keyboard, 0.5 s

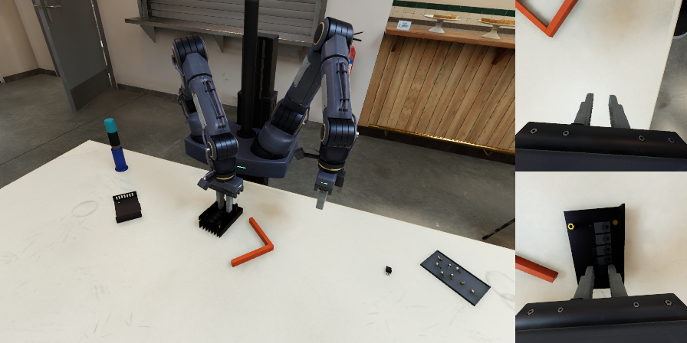R -68 624 685, 2 100 0, -87 2 49, 22. L 219 533 624, 0 100 0, 38 0 92, 24. Base. Camera 1420, 3 57 82, 100 -6 0

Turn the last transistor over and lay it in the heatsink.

R> a13 r48 w4 k2 e3 l7 z6 L> d64 f18 s45 e31
